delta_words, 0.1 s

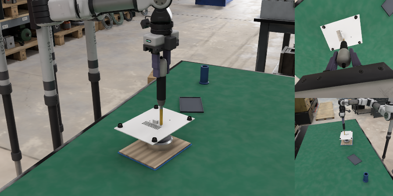R 39 387 1082, 0 100 -1, 67 0 74, 35. Base. Camera 670, 0 40 92, 100 1 0

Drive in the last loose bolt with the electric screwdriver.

R left 1 up 1 near 1 cw 2 close 34
